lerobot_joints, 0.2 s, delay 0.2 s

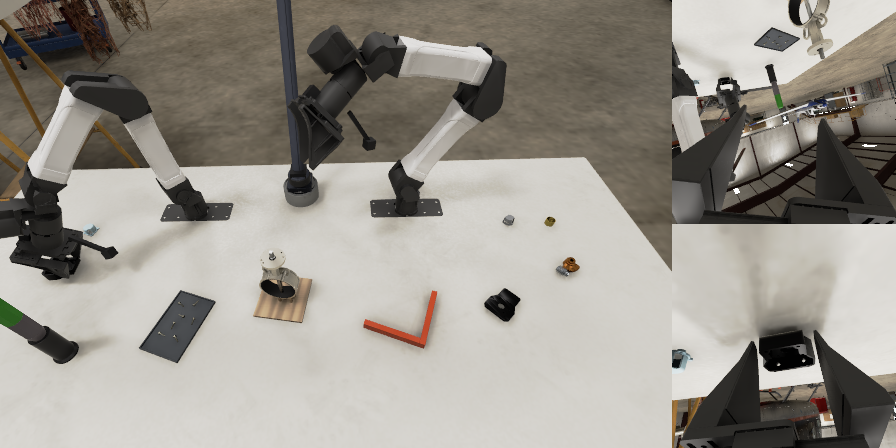R joints -49 2 128 25 107 33, 253 -561 18, 4 -49 -87, 100 8 0, 59. L joints 81 -33 111 48 115 -13, 181 57 271, 53 -66 -53, 84 34 43, 74. Camera 752 130 717, -66 -3 -75, 0 100 -3
{"right_j1.pos": -48.7, "right_j2.pos": 2.5, "right_j3.pos": 128.0, "right_j4.pos": 25.2, "right_j5.pos": 107.0, "right_j6.pos": 33.1, "right_grip.pos": 79, "left_j1.pos": 81.0, "left_j2.pos": -33.3, "left_j3.pos": 111.1, "left_j4.pos": 47.9, "left_j5.pos": 115.1, "left_j6.pos": -13.2, "left_grip.pos": 99}

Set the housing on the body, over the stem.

{"right_j1.pos": -48.7, "right_j2.pos": 2.5, "right_j3.pos": 128.0, "right_j4.pos": 25.2, "right_j5.pos": 107.0, "right_j6.pos": 33.1, "right_grip.pos": 60, "left_j1.pos": 81.0, "left_j2.pos": -33.3, "left_j3.pos": 111.1, "left_j4.pos": 47.9, "left_j5.pos": 115.1, "left_j6.pos": -13.2, "left_grip.pos": 99}
